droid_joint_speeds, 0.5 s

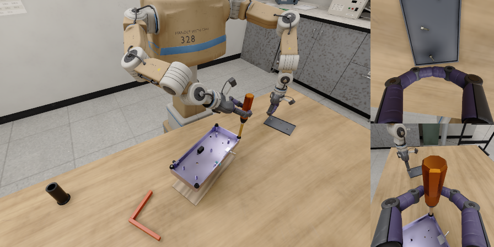R joints 74 23 -56 52 -67 23 124, 550 -79 296, 15 87 -47, 99 -17 1, 22, tips 0 -19 145, 0 19 146. L joints 87 23 -128 71 -51 8 -113, 441 285 39, 0 0 -100, 26 -97 0, 0, tips 0 5 130, 0 -4 130. Torso joints 549. Base. Camera 911 -528 717, -65 35 -68, 49 87 -2

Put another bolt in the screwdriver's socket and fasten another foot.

[0.00, -0.01, -0.01, -0.01, 0.00, 0.01, -0.01, 0.94, 0.000, 0.000, 0.000, 0.000, 0.000, 0.000, 0.00, 0.00, 0.00, 0.00, 0.00, 0.00, 0.00, 1.00, 0.000, 0.000, 0.000, 0.000, 0.000, 0.000, 0.000, 0.000, 0.000, 0.000]
